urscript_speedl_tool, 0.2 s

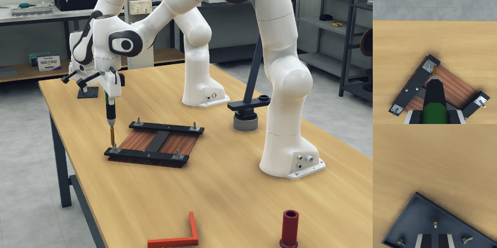R -510 757 2255, 0 100 0, -68 0 74, 8. L -272 569 1585, -3 100 0, -38 -1 92, 30. Camera 789, 0 39 92, 100 1 0

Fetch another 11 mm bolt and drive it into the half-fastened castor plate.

speedl(in_tool([0.000, 0.000, 0.000, 0.00, 0.00, 0.00]), a=5) # right
rq_move(228) # right
speedl(in_tool([-0.001, -0.001, 0.009, 0.00, 0.00, 0.00]), a=5) # left
rq_move(254) # left
